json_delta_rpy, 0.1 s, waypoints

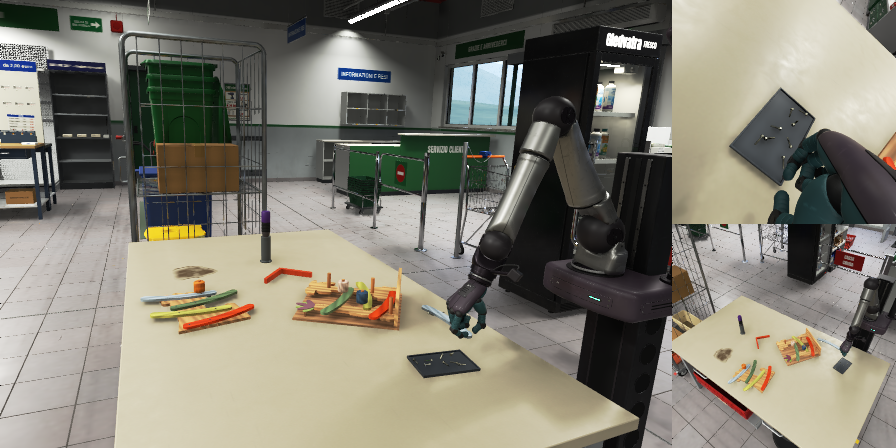R 455 -8 52, -23 2 -97, 97 -5 -24, 4, tips 18 33 107, 18 61 108, 6 43 74, -10 40 66, -21 39 59. Base. Camera 1190 863 573, -37 -90 -22, -93 38 3

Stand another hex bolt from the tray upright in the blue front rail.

{"arm": {"position": {"x": 11.6, "y": -5.4, "z": -5.8}, "rotation": {"roll": -2.8, "pitch": 2.4, "yaw": -15.4}, "grip": 0.04, "thumb": {"thumb_x": 0.0, "thumb_y": -0.1, "thumb_z": 0.0}, "index": {"index_x": 0.0, "index_y": -0.4, "index_z": 0.4}, "middle": {"middle_x": 0.8, "middle_y": 0.0, "middle_z": -0.4}, "ring": {"ring_x": 0.0, "ring_y": 0.0, "ring_z": 0.2}, "little": {"little_x": 0.1, "little_y": 0.5, "little_z": 0.0}}, "base": {"forward": 0.1, "left": 0.1, "turn_left": 0.0}}
